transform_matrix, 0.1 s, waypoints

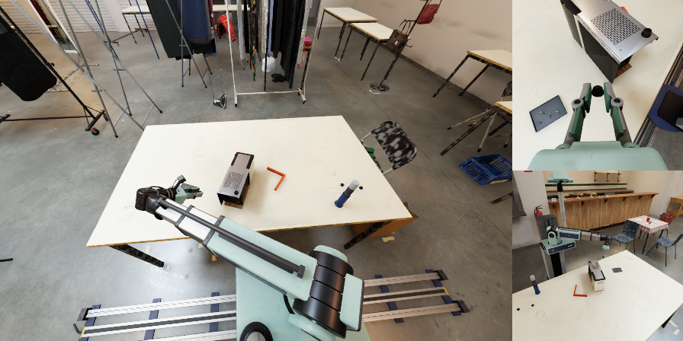R 491 408 941, 47 -61 -64, -80 -60 -1, 21. Base. Camera 30 163 1658, 62 -5 -78, -9 -100 0
matrix: 0.380 -0.799 0.466 0.491 -0.513 -0.601 -0.613 0.408 0.770 -0.006 -0.638 0.941; gripper: 0.021
base: 0.000 0.000 0.000

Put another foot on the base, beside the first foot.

matrix: 0.299 -0.656 0.693 0.504 -0.268 -0.755 -0.599 0.316 0.916 -0.007 -0.401 0.973; gripper: 0.014
